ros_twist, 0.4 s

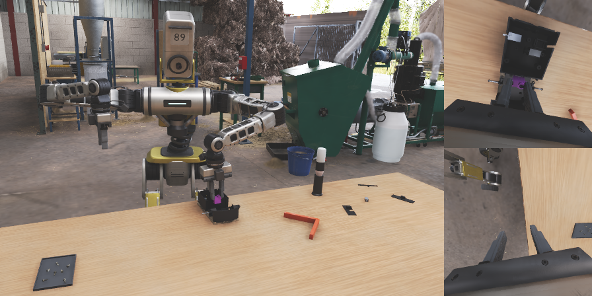R 345 -277 262, 0 0 -100, 94 35 0, 50. L 421 141 78, -3 8 -100, -25 96 8, 25. Base. Camera 1709 -30 643, -95 14 -28, 13 99 3

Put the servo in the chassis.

right_twist: {linear: {x: 0.000, y: 0.000, z: 0.000}, angular: {x: 0.00, y: 0.00, z: 0.00}}
right_gripper: {position: 0.050}
left_twist: {linear: {x: -0.002, y: -0.008, z: -0.029}, angular: {x: 0.19, y: 0.04, z: 0.00}}
left_gripper: {position: 0.000}
cmd_vel: {linear: {x: 0.000, y: 0.000}, angular: {z: 0.000}}
